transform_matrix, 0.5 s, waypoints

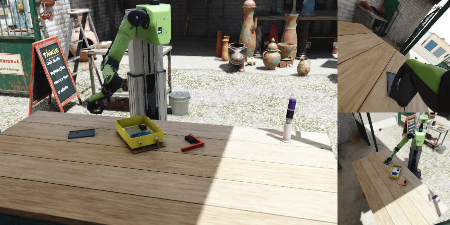R 376 -570 917, -7 -6 -100, -71 -69 9, 0, tips 18 41 105, 19 54 107, 6 45 66, -10 42 58. Base. Camera 2049 -1119 1590, -80 48 -37, 52 85 -3
matrix: 0.697 -0.714 -0.069 0.376 -0.717 -0.694 -0.059 -0.570 -0.006 0.090 -0.996 0.917; gripper: 0.000; thumb: 0.018 0.041 0.105; index: 0.019 0.054 0.107; middle: 0.006 0.045 0.066; ring: -0.010 0.042 0.058
base: 0.000 0.000 0.000

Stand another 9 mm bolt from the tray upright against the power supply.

matrix: 0.692 -0.719 -0.068 0.378 -0.722 -0.690 -0.054 -0.568 -0.009 0.086 -0.996 0.917; thumb: 0.019 0.044 0.104; index: 0.019 0.052 0.107; middle: 0.006 0.045 0.065
base: 0.000 0.000 0.003
